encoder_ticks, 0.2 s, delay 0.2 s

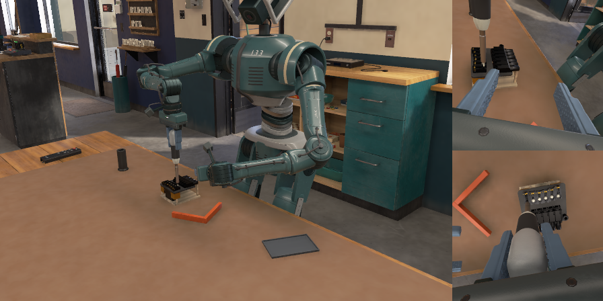R joints 78 26 -85 105 80 -93 77, 413 -56 225, 0 0 -100, 2 -100 0, 35. L joints 28 35 -41 84 116 -85 88, 378 90 159, -38 -87 -32, -92 40 0, 70. Torso joints 465. Base. Camera 1211 1233 722, -59 -74 -33, -77 63 -3
2937,2341,1084,3239,2953,993,2923,35,2368,2450,1581,2998,3363,1083,3051,70,465,0,0,2048

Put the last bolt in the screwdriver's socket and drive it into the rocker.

2935,2339,1083,3237,2951,994,2924,0,2368,2450,1581,2998,3363,1083,3051,70,465,0,0,2048
